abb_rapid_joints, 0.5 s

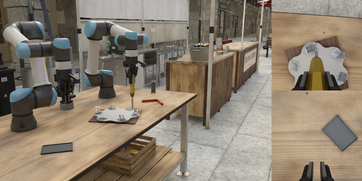R joints -23 -19 122 104 90 -22, 429 -430 232, 0 0 -100, 0 -100 0, 12. L joints 26 17 85 102 90 30, 548 32 254, 1 -1 -100, 7 -100 1, 29. Camera 1423 -1412 576, -49 84 -23, 86 50 -2
T_ROB_R: MoveAbsJ [-22.6,-18.5,122.4,103.8,90.2,-22.5], vmax, fine, tool0;
T_ROB_R: g_MoveTo 12.0;
T_ROB_L: MoveAbsJ [26.0,16.7,84.6,101.9,89.8,29.8], vmax, fine, tool0;
T_ROB_L: g_MoveTo 29.2;

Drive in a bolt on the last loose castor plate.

T_ROB_L: MoveAbsJ [25.9,17.2,86.8,104.7,89.8,29.7], vmax, fine, tool0;
T_ROB_L: g_MoveTo 15.3;
